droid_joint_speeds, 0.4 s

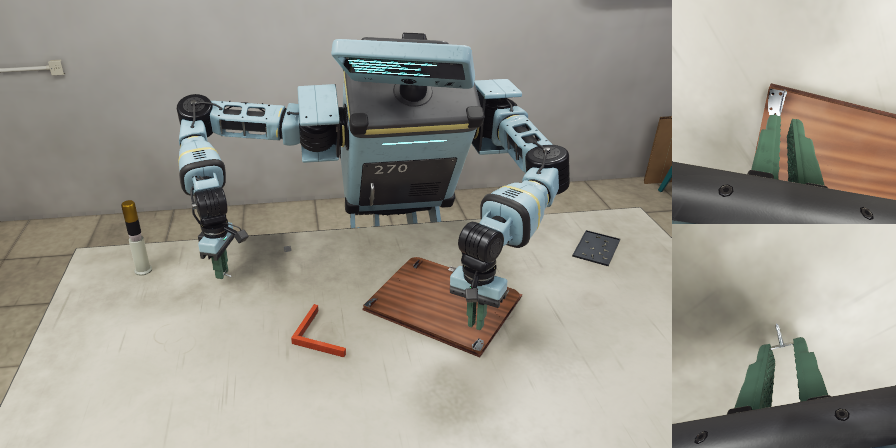R joints 92 106 -84 121 86 -68 -54, 299 -531 34, 0 0 -100, 94 -34 0, 20. L joints 122 8 -101 59 -86 82 12, 630 59 79, 3 3 -100, -62 -78 -4, 9. Torso joints 355. Base. Camera 1675 -310 995, -85 5 -52, 8 100 -3

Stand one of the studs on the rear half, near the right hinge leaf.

[0.08, -0.19, 0.35, 0.14, 0.46, -0.43, 0.18, 1.00, 0.00, 0.00, 0.00, 0.00, 0.00, 0.00, 0.00, 0.91, 0.000, 0.000, 0.000, 0.000]
